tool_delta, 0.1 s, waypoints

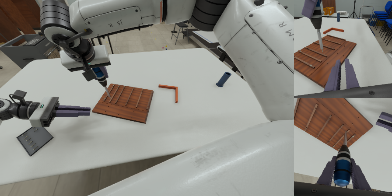R -212 280 368, -16 85 50, -95 1 -31, 37. L -282 397 249, 88 42 23, 32 -15 -93, 12. Base. Head -20 50. Camera 492, 0 77 64, 100 0 0

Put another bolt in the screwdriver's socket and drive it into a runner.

R493507524494499492490 L482495472503485492499 B500500500 E501501
